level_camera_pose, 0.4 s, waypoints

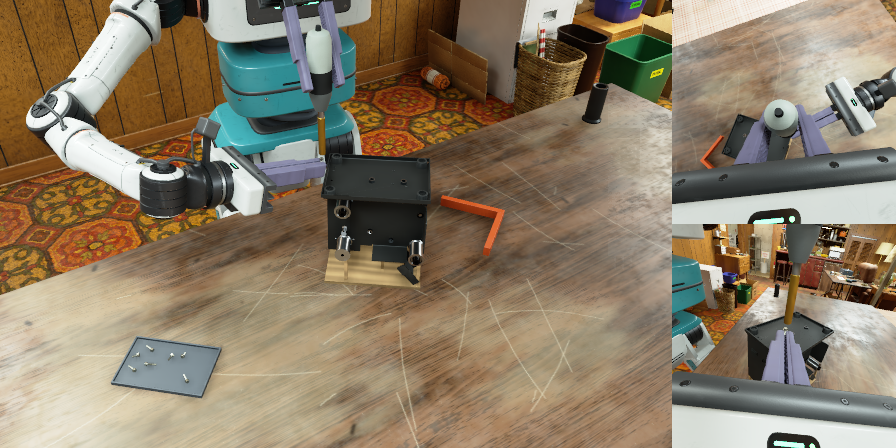R -37 554 835, 78 24 58, 59 1 -81, 2. L -22 400 831, 20 81 -55, -94 1 -33, 37. Base. Camera 798, 0 63 78, 100 1 0
R491639459578524558559501419002 L494600458520581445406501467037 B500500500

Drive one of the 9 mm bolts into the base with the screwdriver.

R491639459578524558559501419000 L494602458520581445406501467027
